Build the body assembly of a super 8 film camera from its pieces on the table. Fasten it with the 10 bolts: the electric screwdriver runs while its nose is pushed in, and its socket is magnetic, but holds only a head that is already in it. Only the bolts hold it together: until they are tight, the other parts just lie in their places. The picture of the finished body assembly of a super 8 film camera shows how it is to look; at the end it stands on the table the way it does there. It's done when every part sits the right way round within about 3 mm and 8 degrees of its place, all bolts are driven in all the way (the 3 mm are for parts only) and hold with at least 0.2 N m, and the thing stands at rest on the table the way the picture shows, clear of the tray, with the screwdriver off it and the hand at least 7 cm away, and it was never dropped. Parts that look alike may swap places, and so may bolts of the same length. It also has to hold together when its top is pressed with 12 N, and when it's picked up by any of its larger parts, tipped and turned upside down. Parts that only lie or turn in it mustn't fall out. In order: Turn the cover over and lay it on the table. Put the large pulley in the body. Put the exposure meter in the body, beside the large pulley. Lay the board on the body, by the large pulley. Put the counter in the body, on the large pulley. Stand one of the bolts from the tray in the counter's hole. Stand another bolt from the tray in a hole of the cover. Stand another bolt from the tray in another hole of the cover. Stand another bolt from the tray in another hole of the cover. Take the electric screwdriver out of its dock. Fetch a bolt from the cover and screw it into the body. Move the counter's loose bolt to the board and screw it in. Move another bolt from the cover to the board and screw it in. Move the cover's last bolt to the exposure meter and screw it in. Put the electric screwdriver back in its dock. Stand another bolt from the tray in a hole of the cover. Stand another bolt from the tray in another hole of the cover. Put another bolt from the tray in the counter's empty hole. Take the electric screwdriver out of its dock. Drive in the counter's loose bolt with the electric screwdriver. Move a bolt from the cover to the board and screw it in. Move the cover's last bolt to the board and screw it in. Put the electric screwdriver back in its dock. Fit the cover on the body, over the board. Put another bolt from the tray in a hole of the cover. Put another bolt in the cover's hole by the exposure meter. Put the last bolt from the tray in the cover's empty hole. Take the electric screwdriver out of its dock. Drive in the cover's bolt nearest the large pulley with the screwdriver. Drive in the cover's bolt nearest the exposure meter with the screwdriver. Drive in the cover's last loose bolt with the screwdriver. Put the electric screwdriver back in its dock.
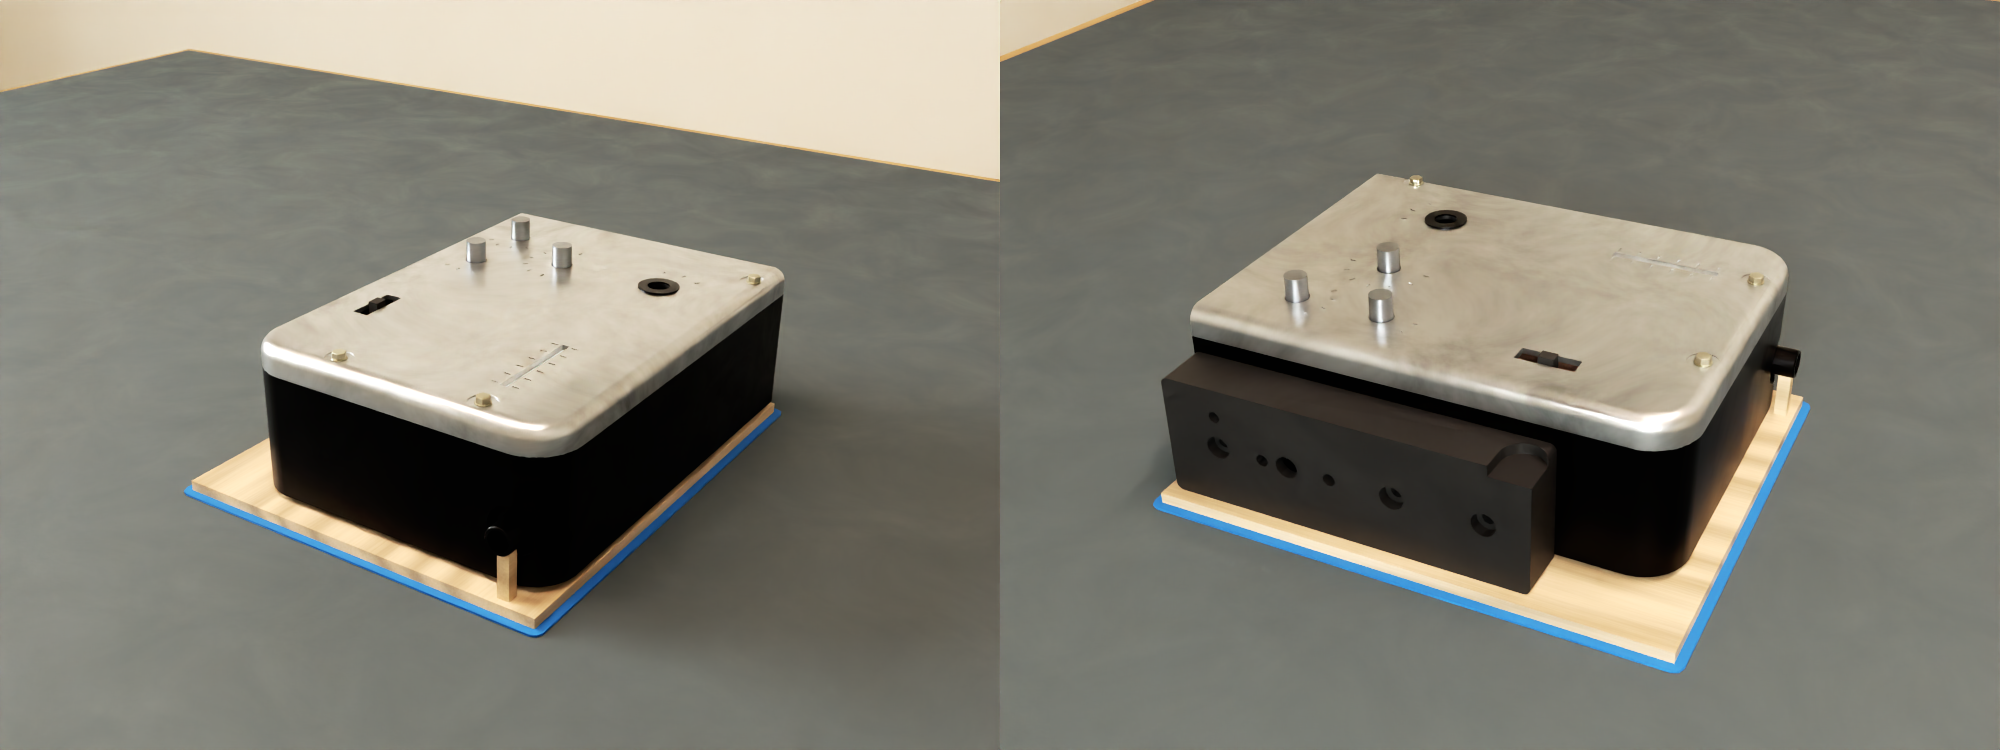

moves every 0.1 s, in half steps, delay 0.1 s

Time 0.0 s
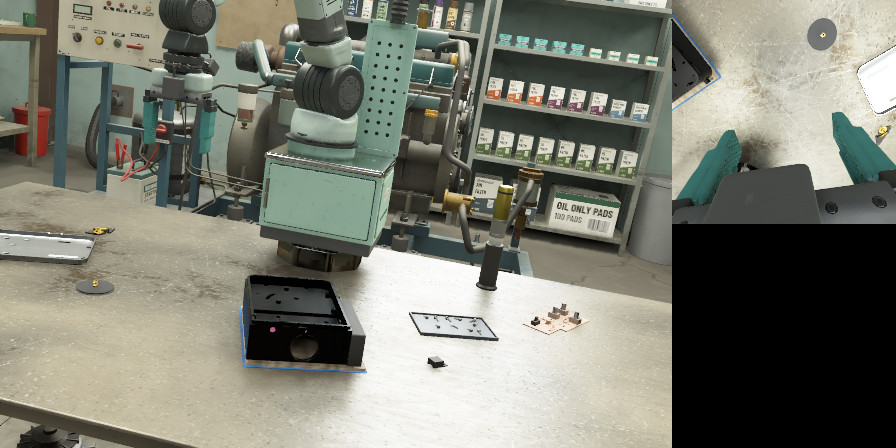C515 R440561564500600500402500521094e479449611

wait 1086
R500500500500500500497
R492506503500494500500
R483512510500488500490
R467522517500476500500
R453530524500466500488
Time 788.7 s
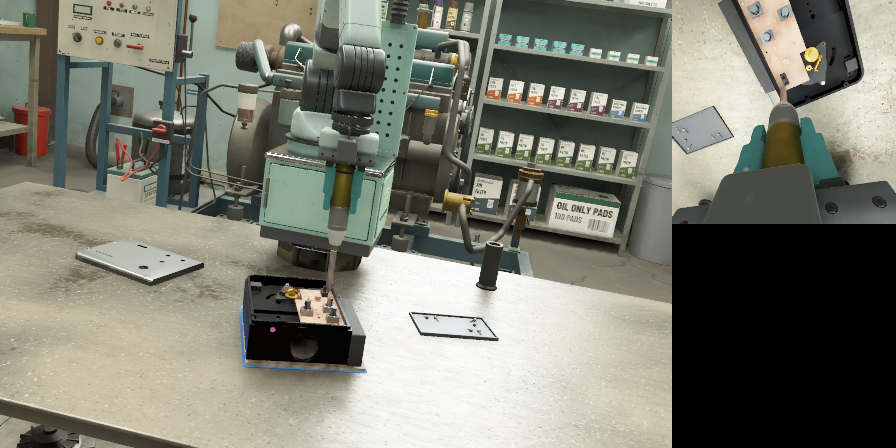C515 R514574541500600500400500509034e506453593

hold
R499506502
hold
R499506502
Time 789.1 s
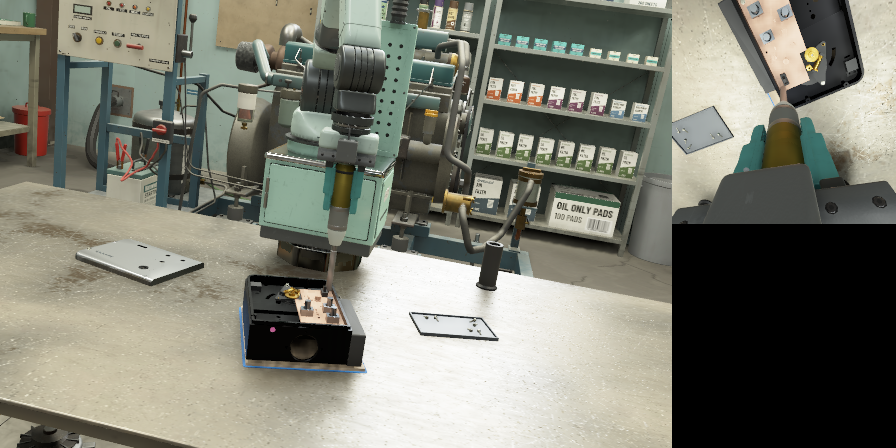C515 R514574541500600500400500509034e506453593

R499506502
hold
R499506502
hold
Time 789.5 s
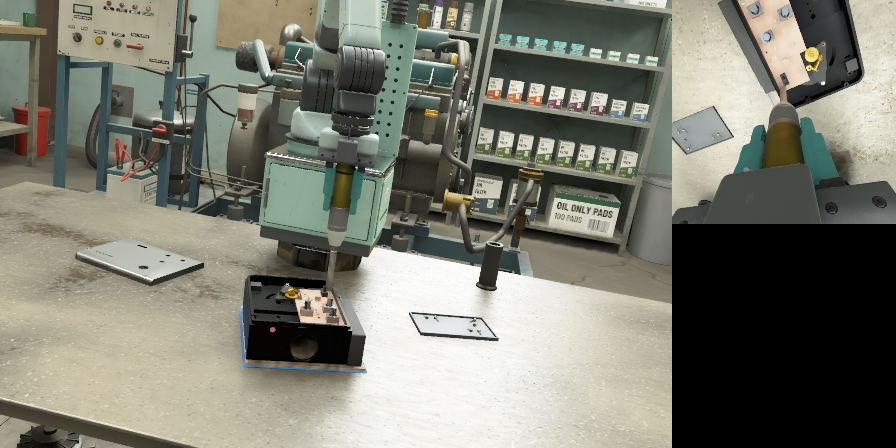C515 R514575541500600500400500509034e506453593

R499506502
R499508502
hold
hold
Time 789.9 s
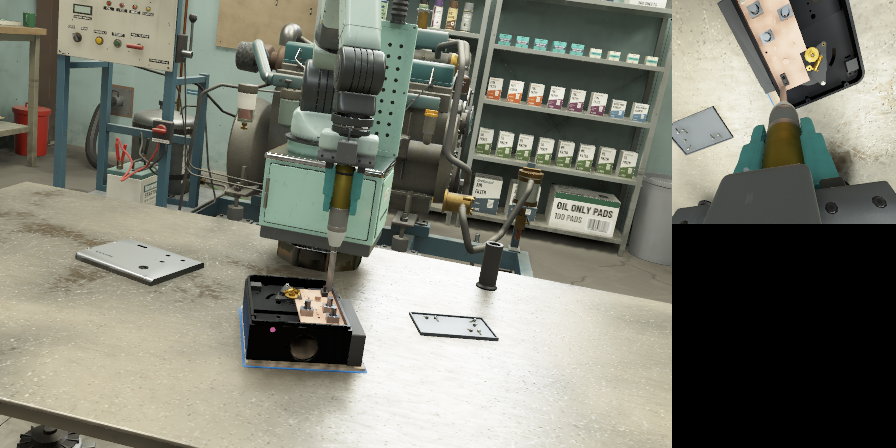C515 R514575541500600500400500509034e506453592

hold
R499506502
R499508502
hold
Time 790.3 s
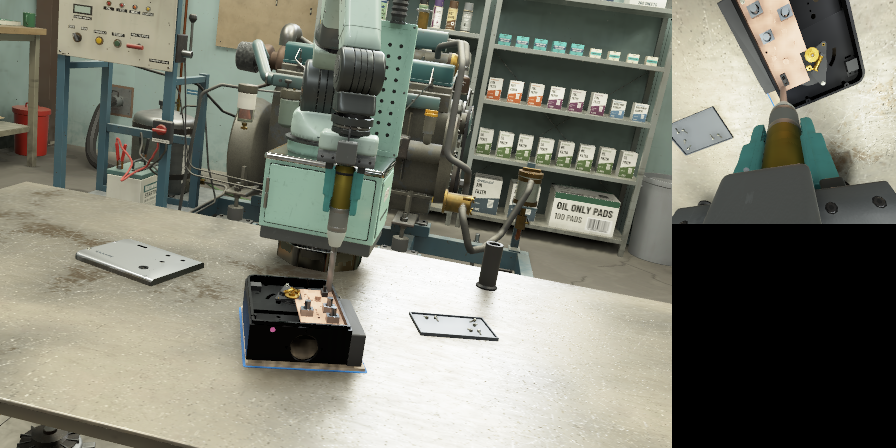C515 R514575541500600500400500509034e506454592

hold
hold
R499508502
hold
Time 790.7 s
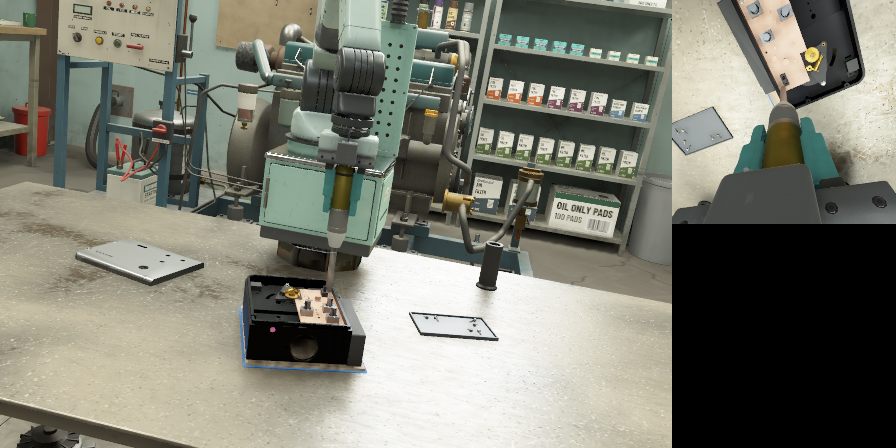C515 R514575541500600500400500509034e506454592

hold
hold
R499508502
hold
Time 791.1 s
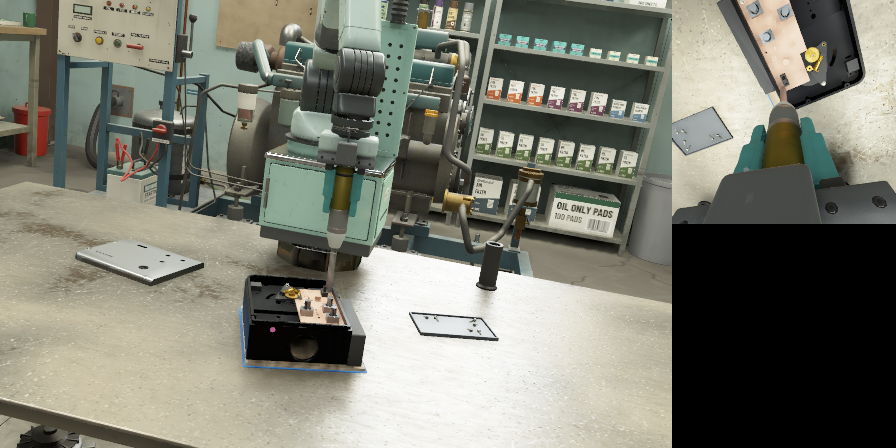C515 R514576541500600500400500509034e506454592

R499508502
R500498500
hold
hold
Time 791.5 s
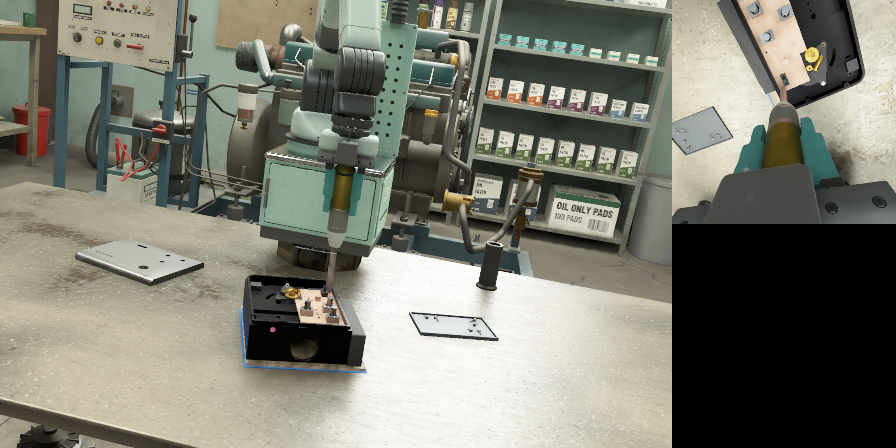C515 R514575540500600500400500509034e506454592

R499504502
hold
hold
hold
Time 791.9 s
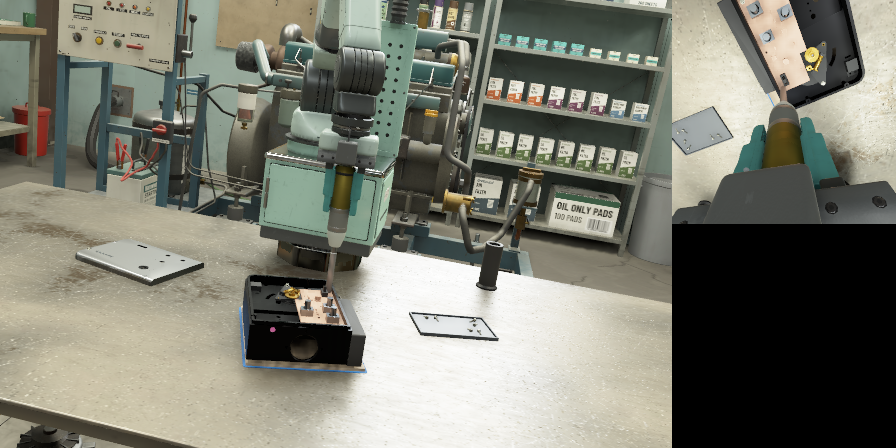C515 R514575541500600500400500509034e506454592

hold
hold
hold
hold
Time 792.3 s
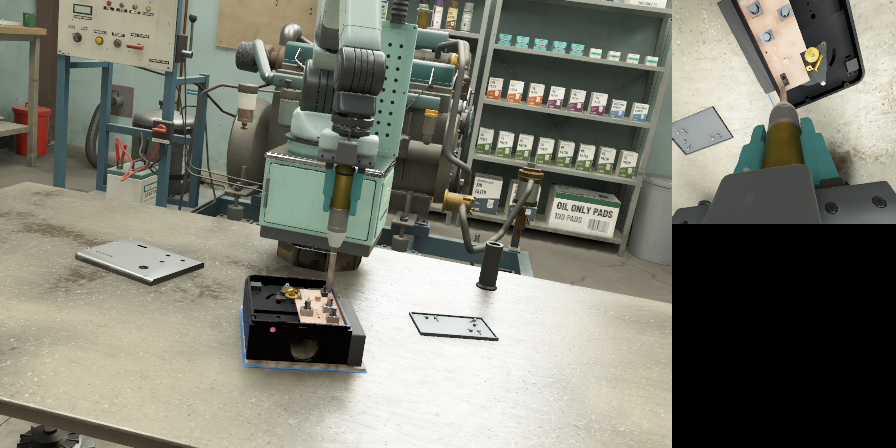C515 R514575541500600500400500509034e506454592

hold
R499504502
hold
R499506502
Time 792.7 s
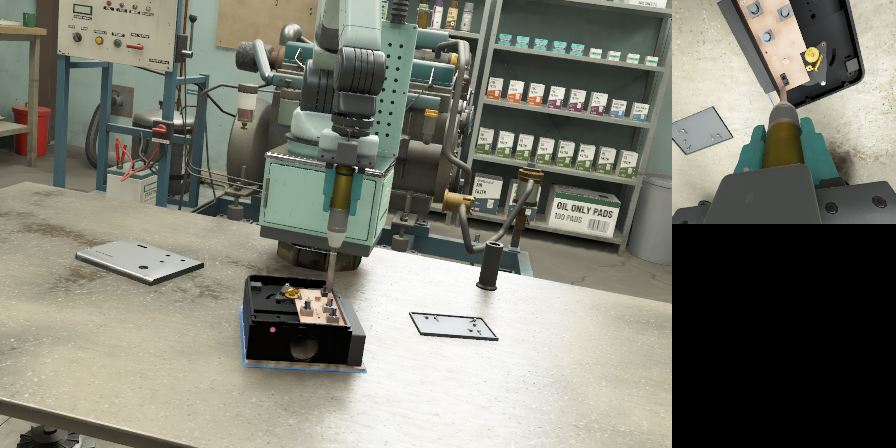C515 R514575541500600500400500509034e506454592

hold
hold
hold
hold
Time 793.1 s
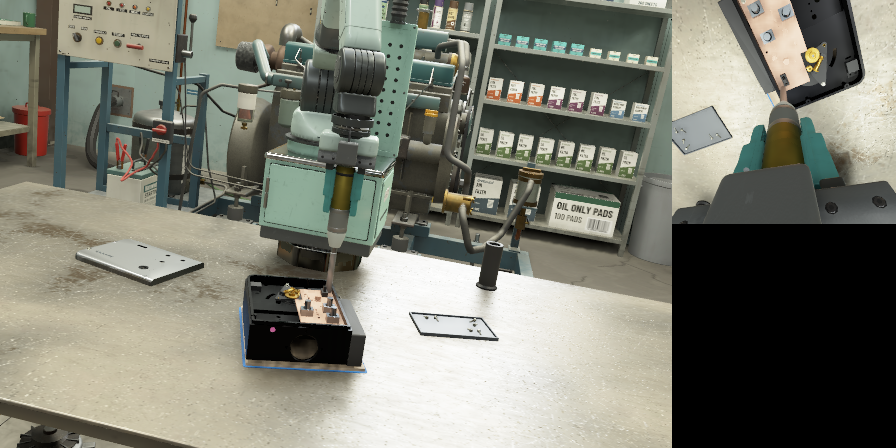C515 R514575541500600500400500508034e506454592

hold
R499506502
hold
R499506502
hold
R499506502
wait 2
R499508502
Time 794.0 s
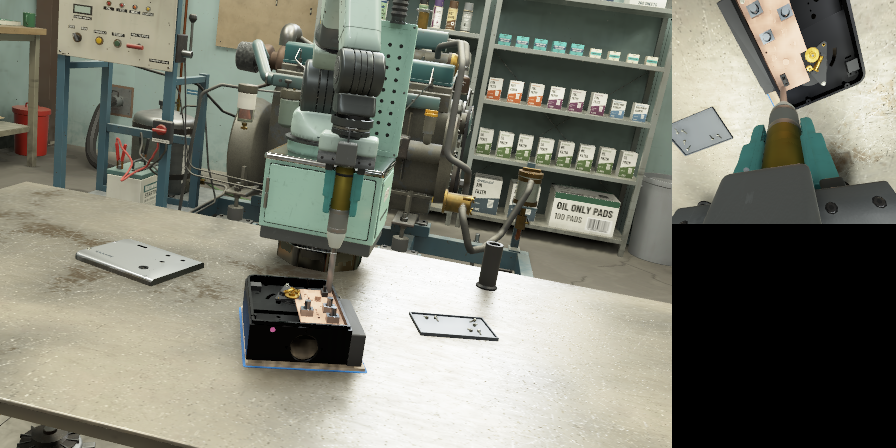C515 R514576541500600500400500509034e506454592

R497508501
hold
hold
hold
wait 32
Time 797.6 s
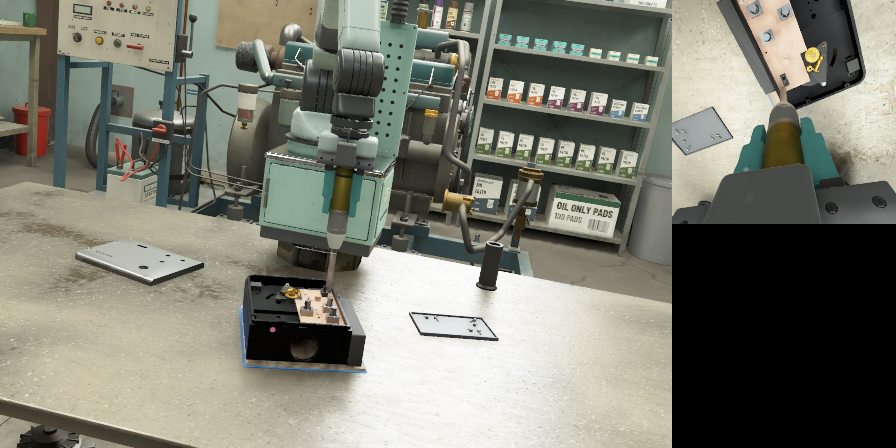C515 R514576540501600500400501509034e506454592

hold
hold
hold
hold
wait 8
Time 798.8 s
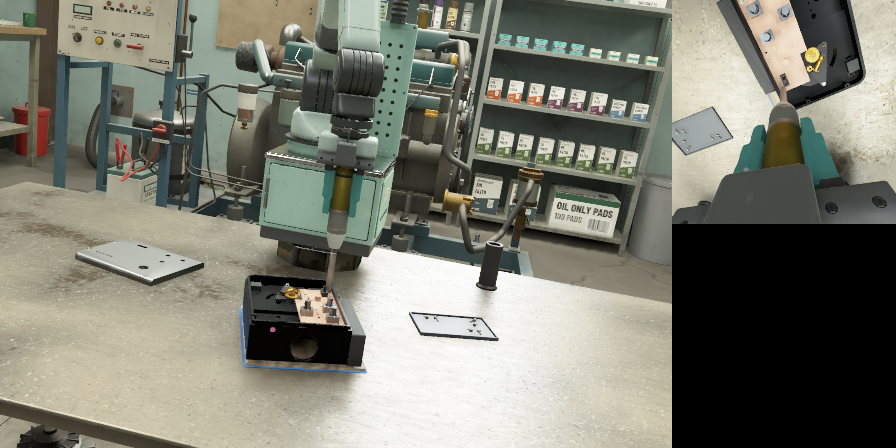C515 R514576540501600500400501509034e506454592

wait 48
R499504502
R499500502
R497494501
R496488500
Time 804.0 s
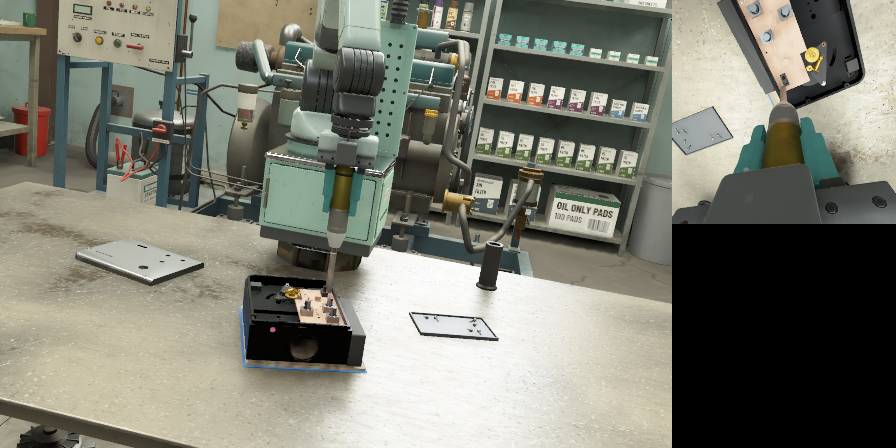C515 R514575541501600500400501509034e506453593

R489482500
R477472497501506503500
R459472494499512502500
R438478494500518500500
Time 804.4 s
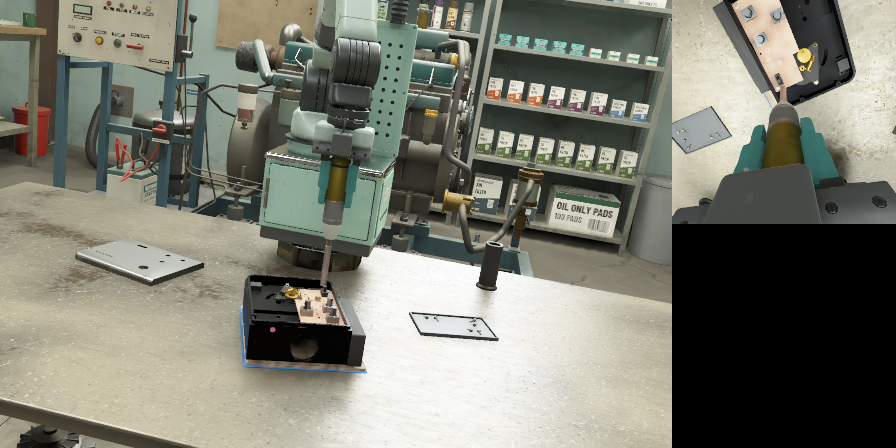C515 R507570540500600500401500515034e505452595

R414488492500524500500
R401496493500528500500
R395498497500530500500
R396498504500528500500
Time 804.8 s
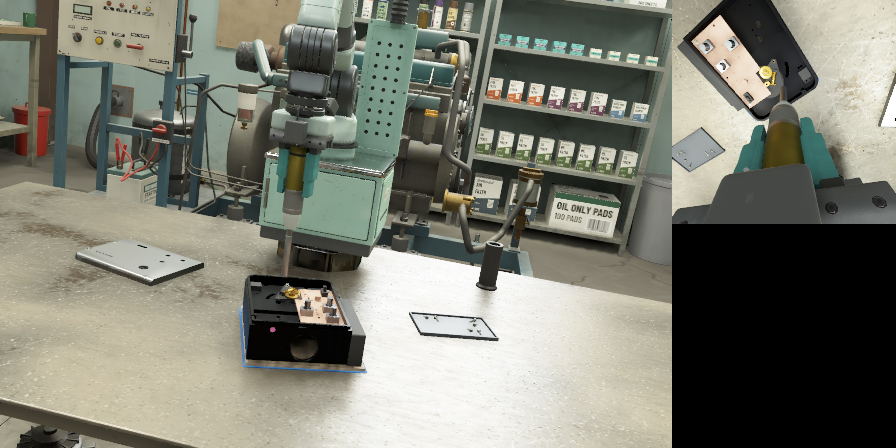C515 R489569539500600500405500532034e497452595

R394498510500528500500
R395498513499528502500
R395500517499530502500
R399500523500528500500
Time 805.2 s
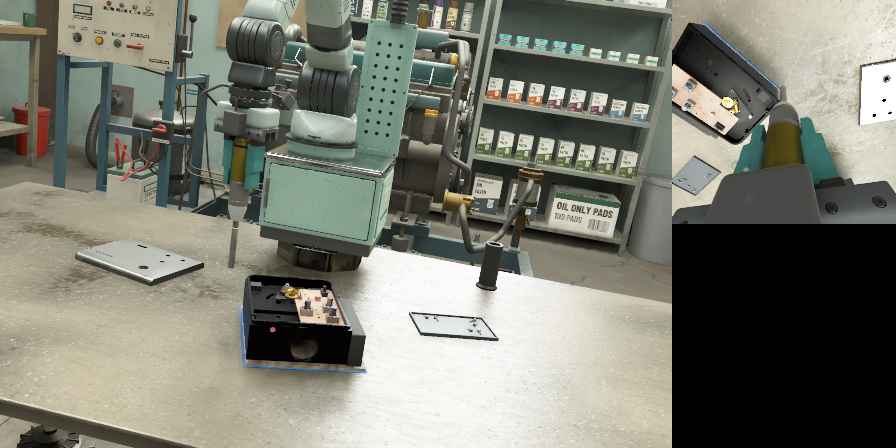C515 R467570541500600500415500552034e489453595

R396498530500528500500
R397498539500528500500
R401500545500528500500
R404498549499528502500
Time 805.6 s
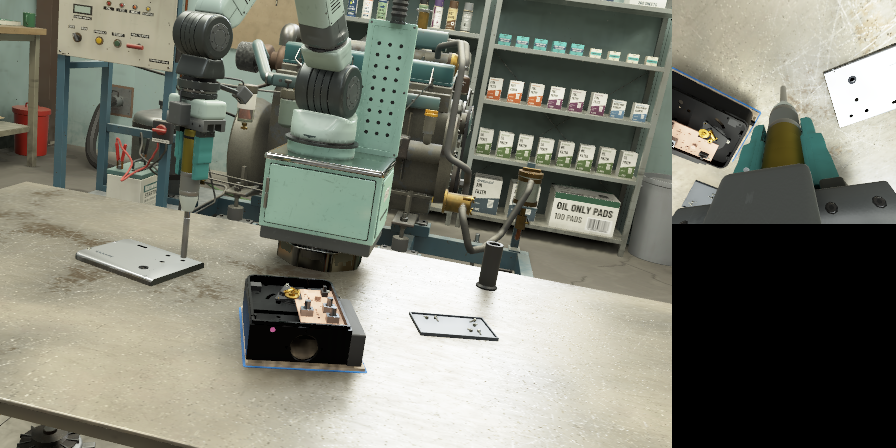C515 R445570549501600500427500569034e480455596

R408496550499528502500
R409496553500526500500
R412498554500526500500
R410500560500528500500
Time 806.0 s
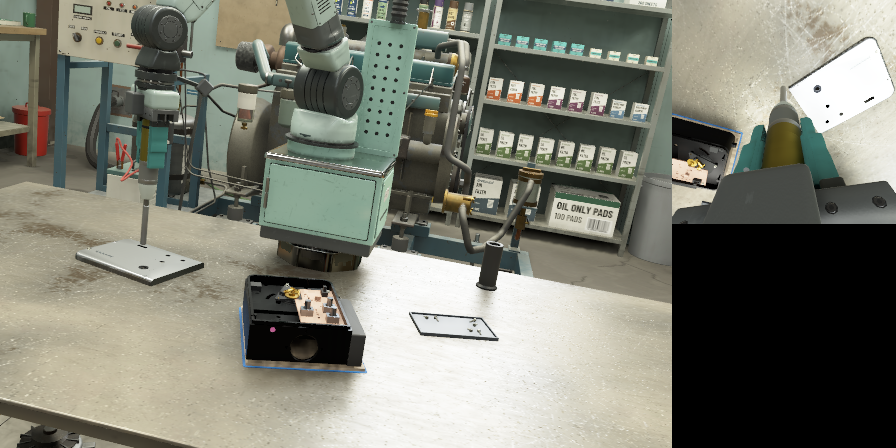C515 R423570562500600500445500583034e472456599

R412500565500528500500
R418498572500526500500
R425498575502526501500
R426498578501526503500
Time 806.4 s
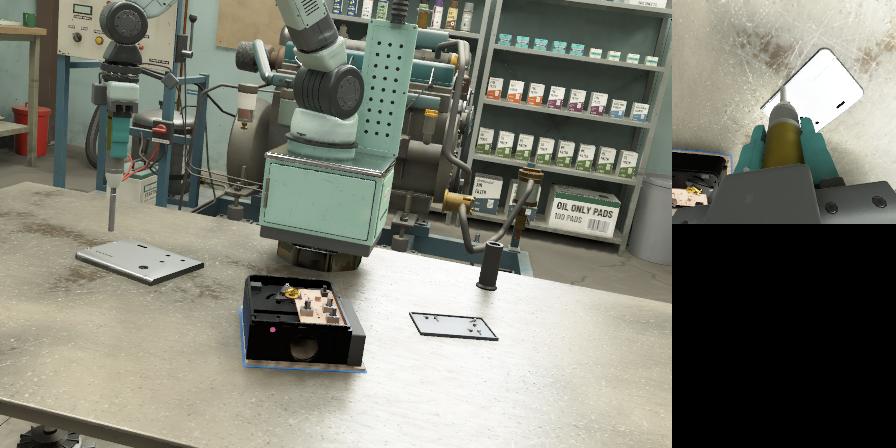C515 R405570577500600500463500593034e463459602

R431500577499526502500
R440504570500522500500
R453514561500518500500
R470526542500514500500
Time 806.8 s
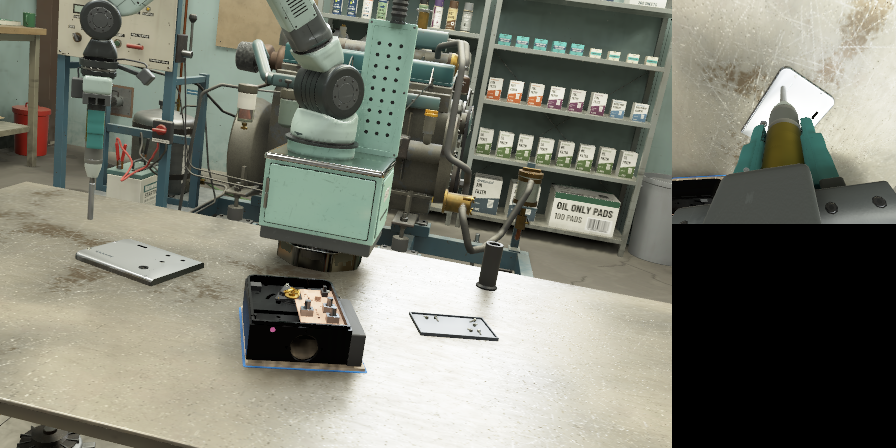C515 R393572591500600500477500597034e456461606

R484540524
R491546511500504500500
R498544506
R500536500
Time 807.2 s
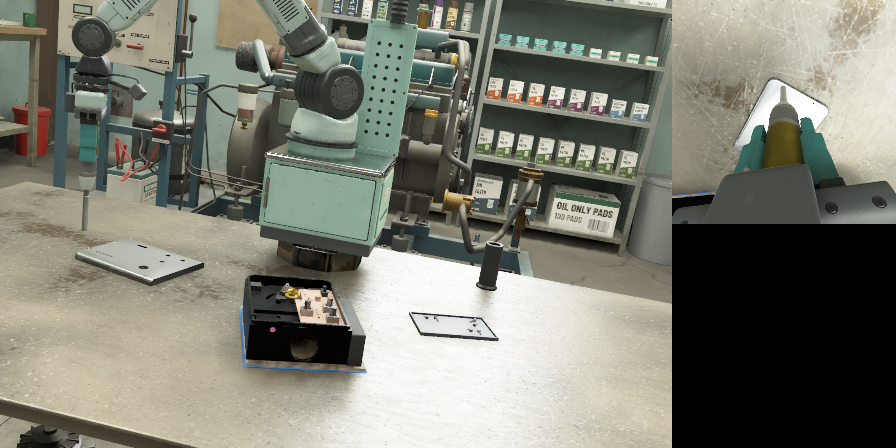C515 R392581594500600500480500598034e450466606

R503526499
R502514501
hold
hold
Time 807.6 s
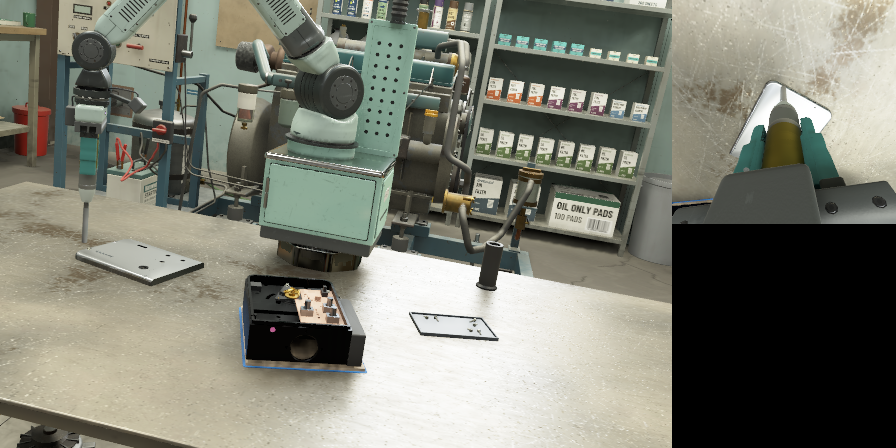C515 R392585594500600500480500598034e448468605

R500498500
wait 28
R502500501
R504502502
R508504501
R512506503
R510506502
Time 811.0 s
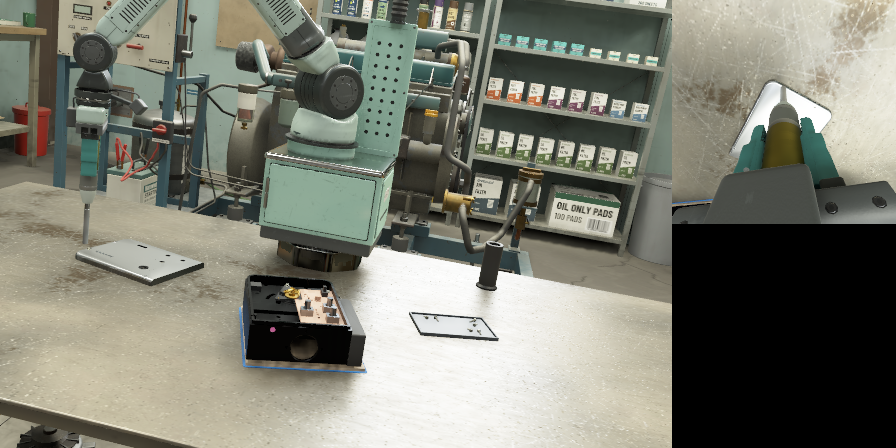C515 R393586594500600500480500598034e448468605

R504506500
R502506501
R502504501
R502504501
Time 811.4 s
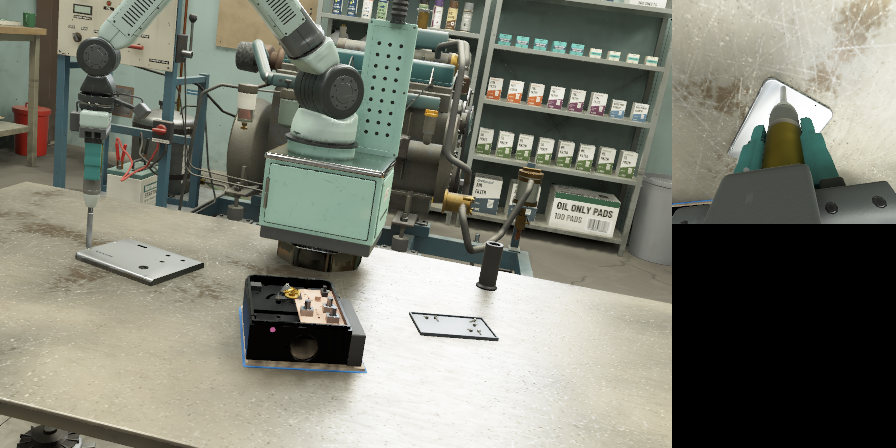C515 R394587594500600500480500598034e448468605

R500506500
R502508501
R502510501
R503510499
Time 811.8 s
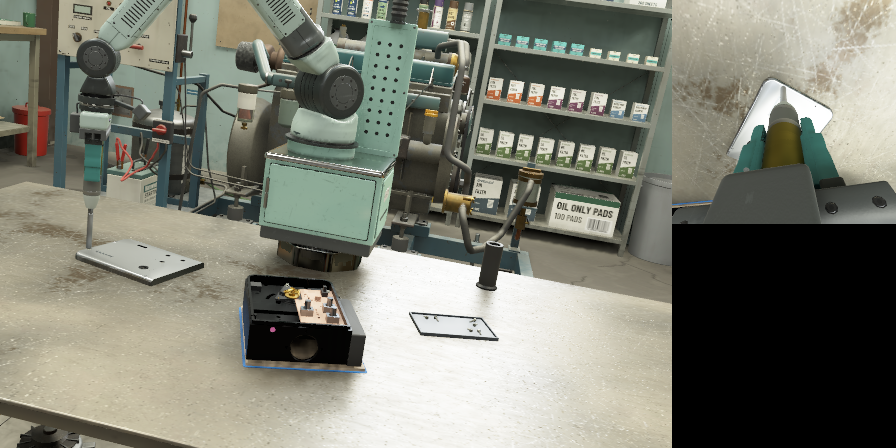C515 R394588594500600500480500598034e448468605

R502510501
R502510501
hold
hold
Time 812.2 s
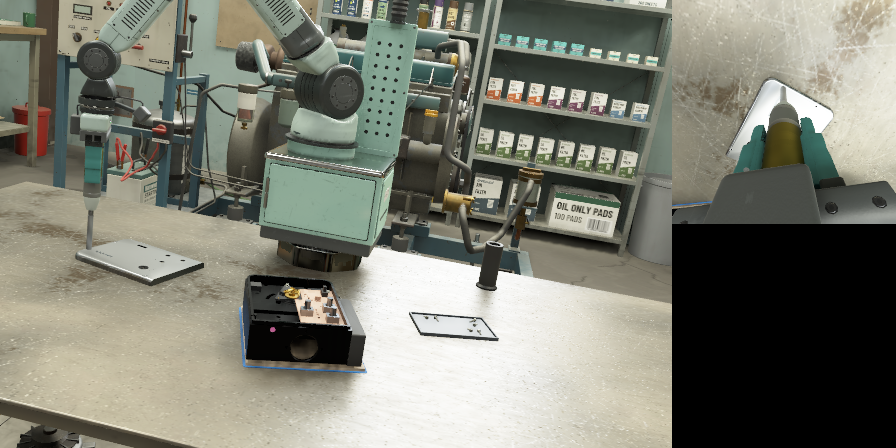C515 R394589594500600499480501598034e447469605

hold
hold
hold
hold
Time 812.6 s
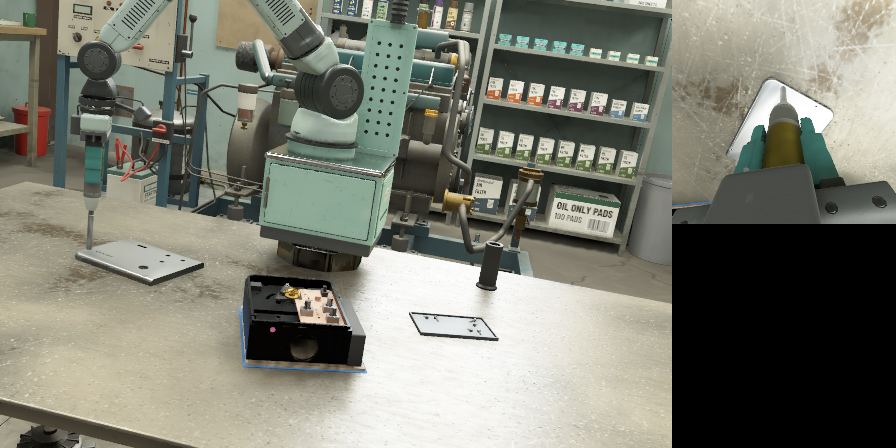C515 R394589594500600500480500598034e447469605

hold
hold
hold
hold
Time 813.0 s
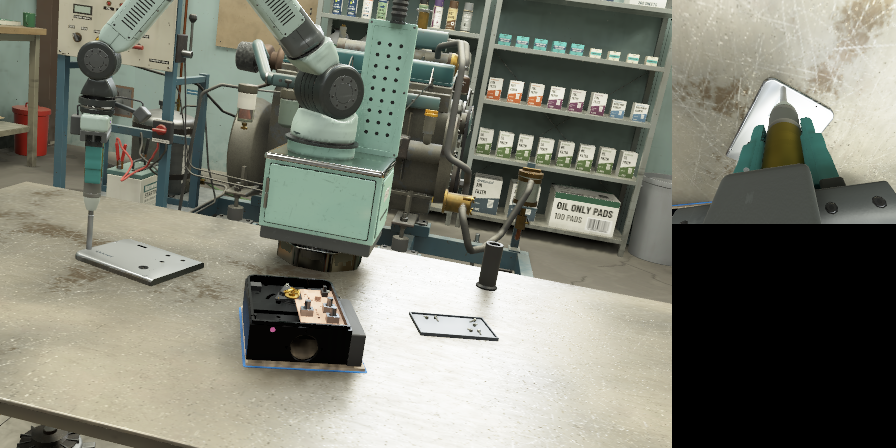C515 R394589594500600500480500598034e447469605

hold
hold
hold
hold
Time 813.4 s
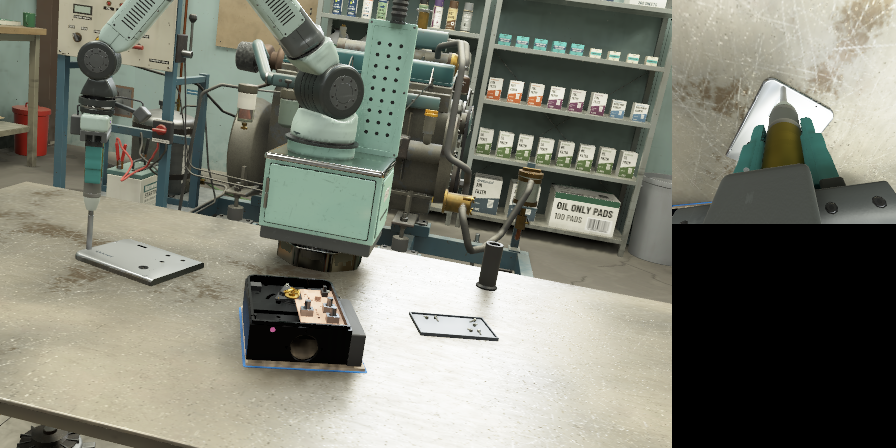C515 R394589594500600500480500598034e447469605

hold
hold
hold
hold
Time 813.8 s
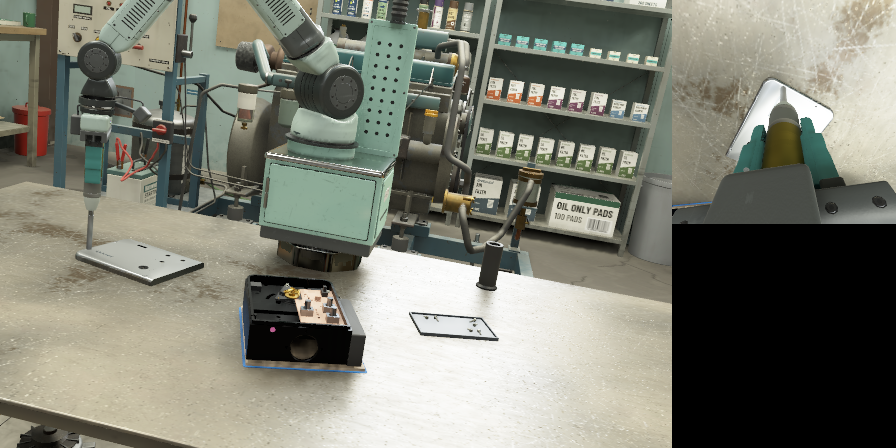C515 R394589594500600500480500598034e447469605

R500504500
R500502500
R500498500
R501494503
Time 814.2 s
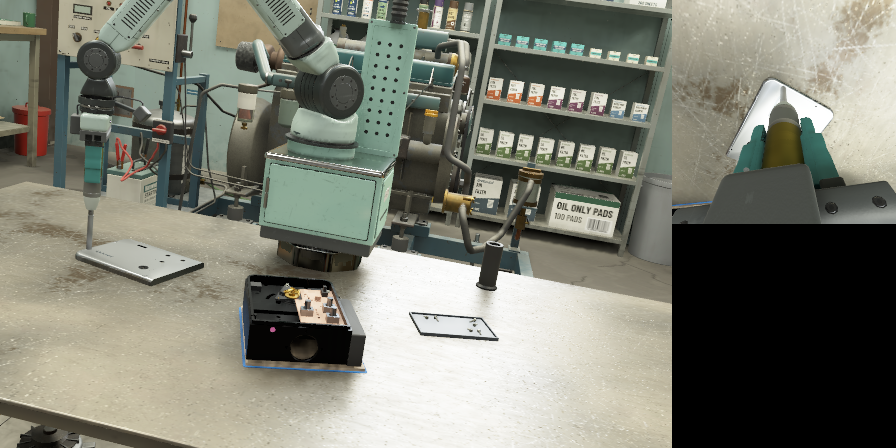C515 R394588594500600500480500598034e448469605

R499490502
R498482499
R498472499
R500464500
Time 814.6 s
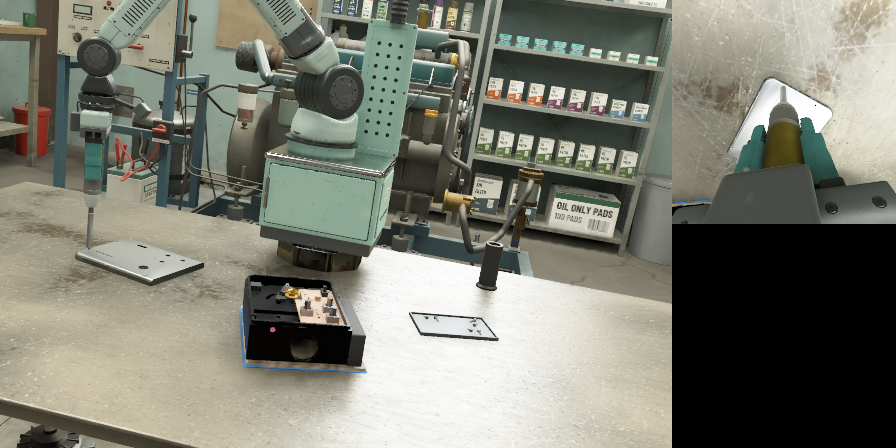C515 R394585594500600500480500598034e449467605

R499452502
R500444500
R504438495
R512438488
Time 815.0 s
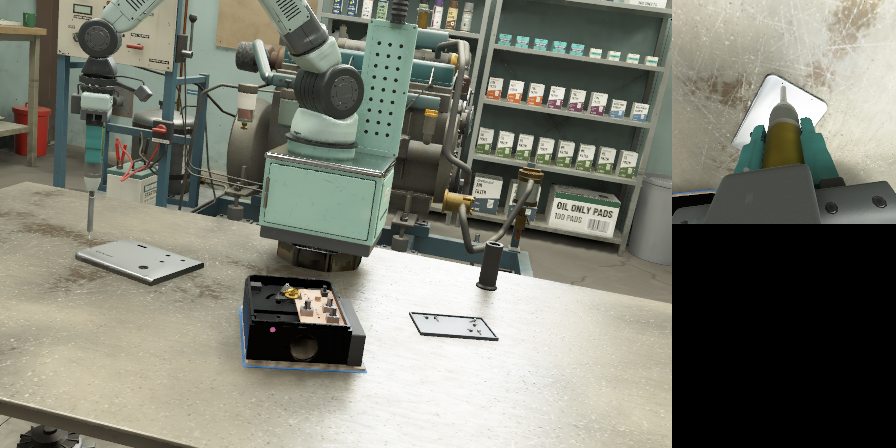C515 R394576594500600500480500598034e455462607

R526450474
R540466460
R556482448500502500500
R571492434
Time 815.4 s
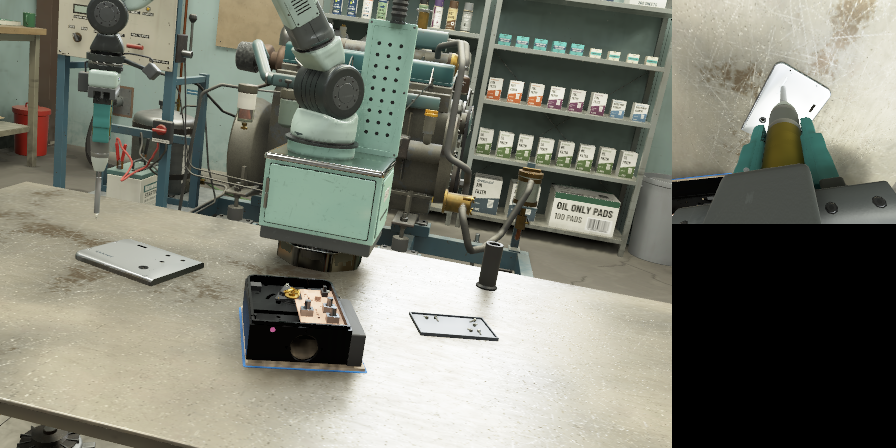C515 R403566586500600500481500598034e464457607

R579496429500502500500
R581496430
R582496434500502500500
R583498441501502498500
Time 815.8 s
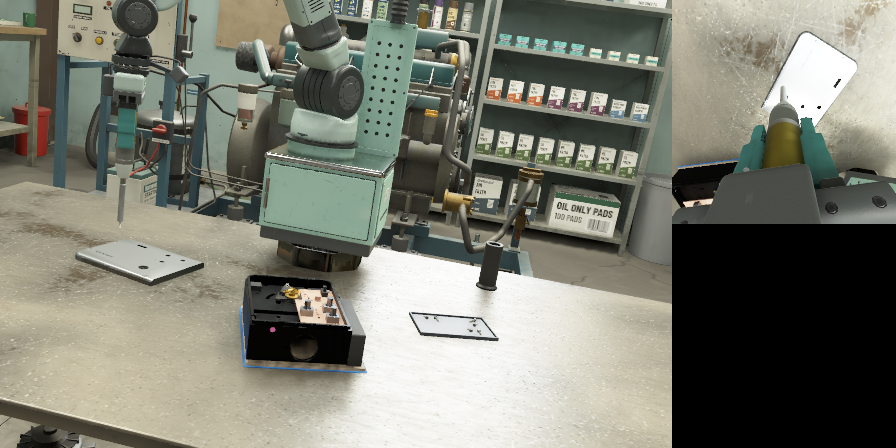C515 R418566573500600500482500598034e474454603

R584498444501502498500
R587498441500502500500
R591498443500502500500
R593498448498502499500
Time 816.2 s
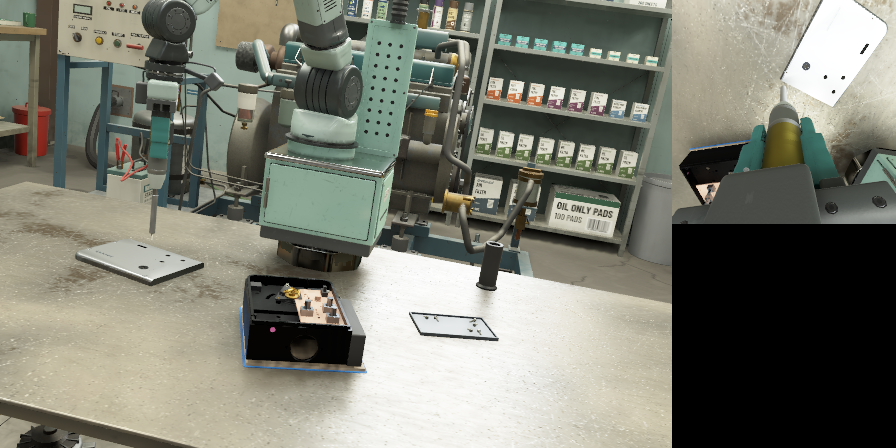C515 R439566559500600500484500599034e484452600

R594496452498502499500
R595496455500502500500
R598498457500502500500
R601502460500502500500
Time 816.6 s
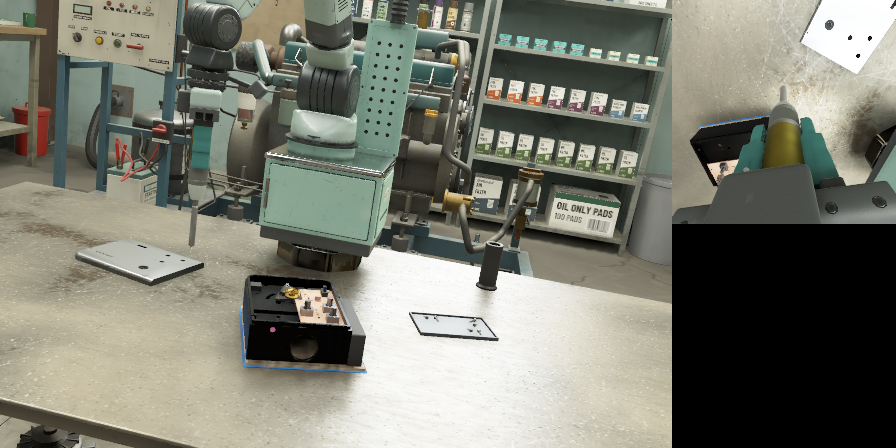C515 R460566549500600500485500599034e493451599

R594502468
R584502474501502498500
R566508482
R548514488
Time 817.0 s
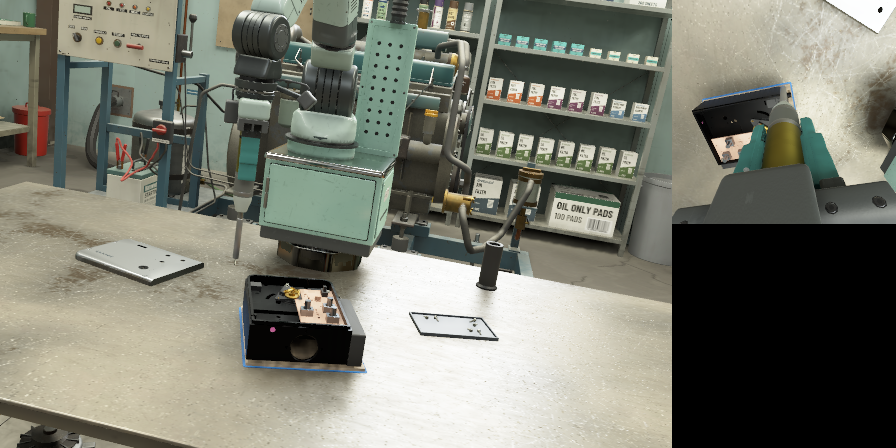C515 R478567543500600500487500599034e500451597

R527516492
R510516496
hold
R500502500
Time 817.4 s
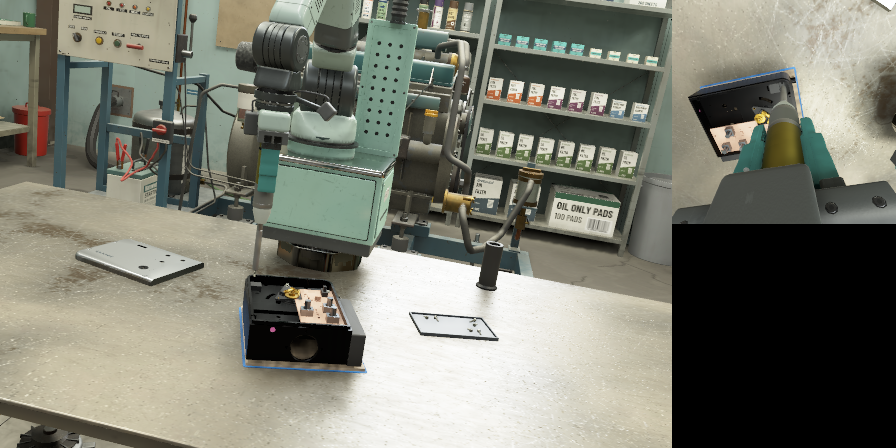C515 R482571542500600500487500599034e501452595

hold
hold
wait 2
R500498500499502502500
hold
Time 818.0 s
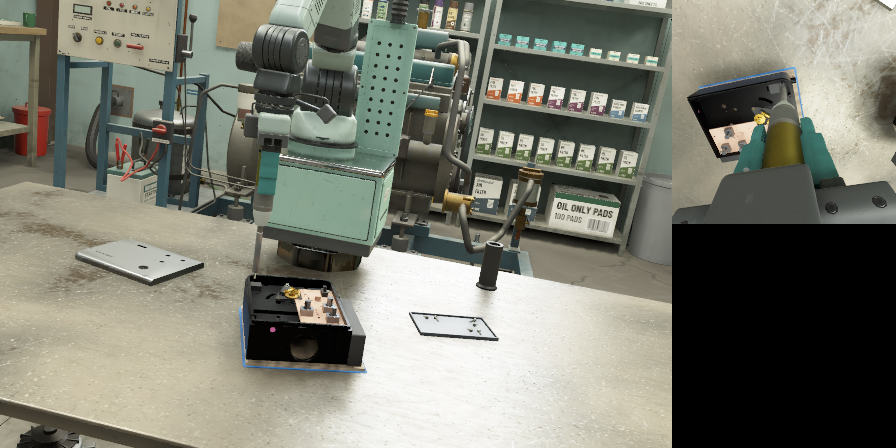C515 R482571542500600500487500599034e501452594

R500498500500500500500
hold
hold
hold
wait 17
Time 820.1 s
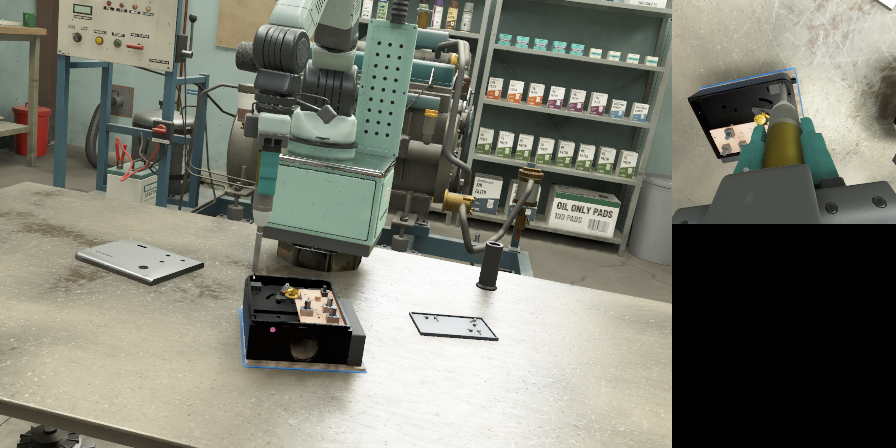C515 R482571542500600500487500599034e501452594

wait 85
R503500499
R503504499
R504506500
R506506500
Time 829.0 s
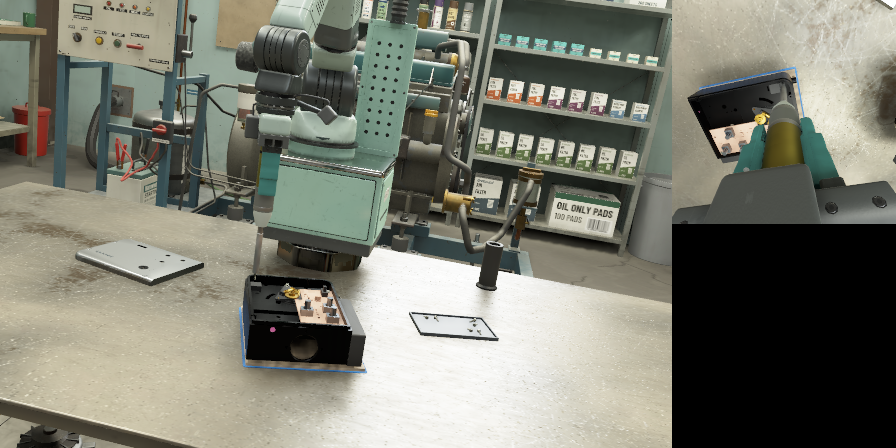C515 R483572542500600500487500599034e502453594

R506506500
R504506500
R503504499
R500504500
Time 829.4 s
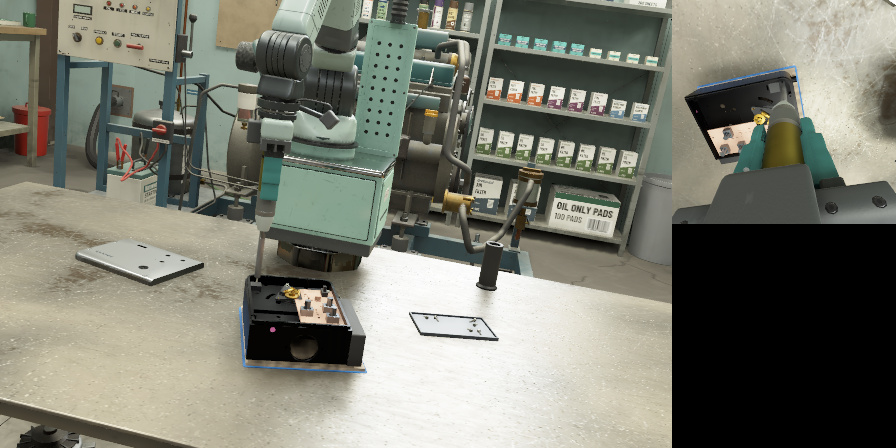C515 R484573542500600500487500599034e502453593

R498504499
R500506500
R500498500
hold
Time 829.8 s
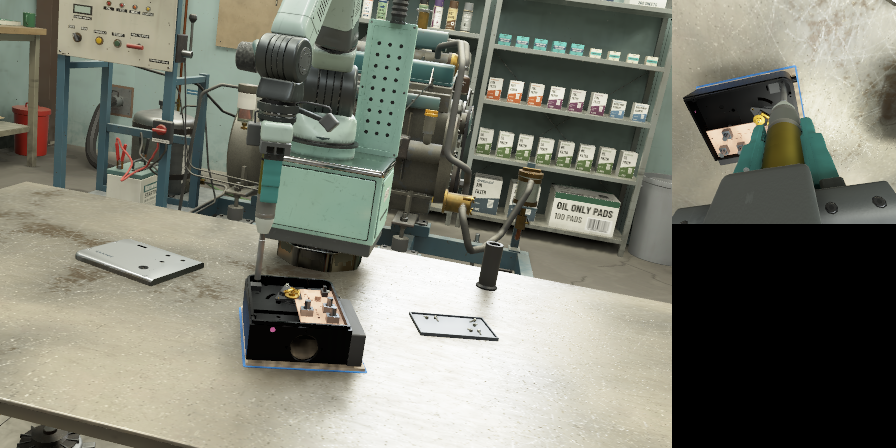C515 R484574542500600500487500599034e502453592

hold
hold
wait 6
R501498498
R503498499
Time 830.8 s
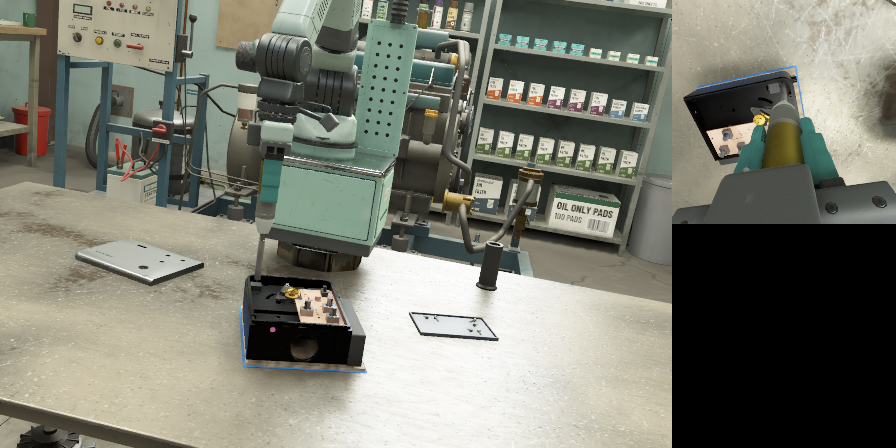C515 R484574542500600500487500599034e502454592

hold
hold
R497500501
hold
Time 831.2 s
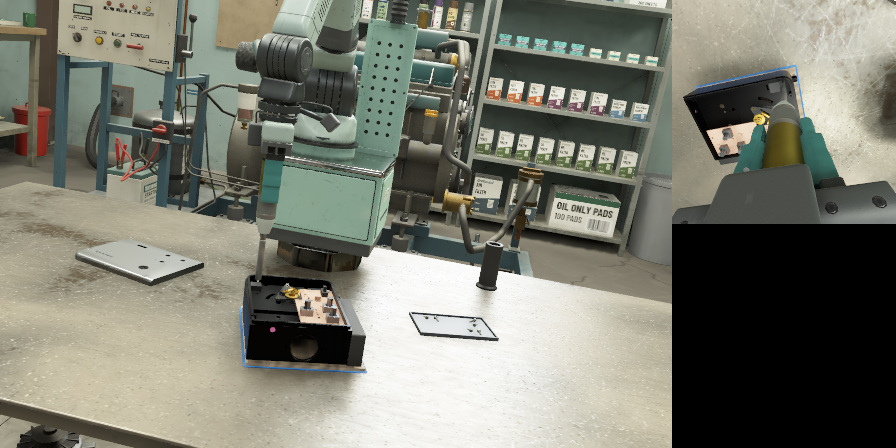C515 R484574542500600500487500599034e502454592

R497500501
R498500499
hold
R499500497
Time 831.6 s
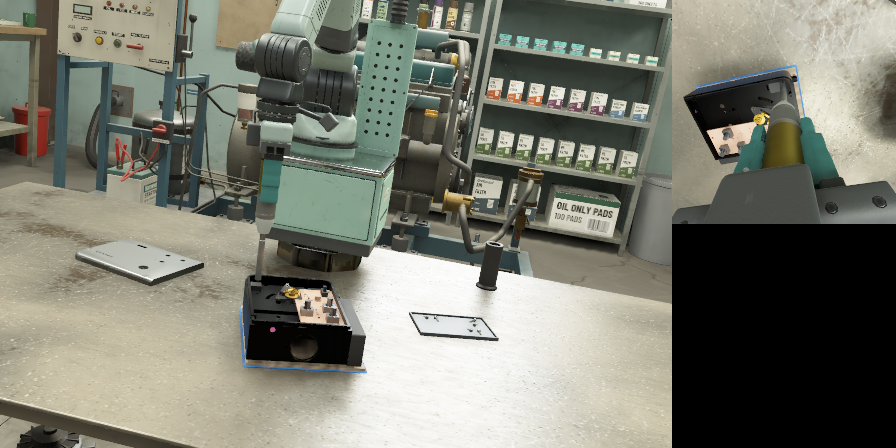C515 R484574542501600500487500599034e501454592

hold
R501500498
hold
hold
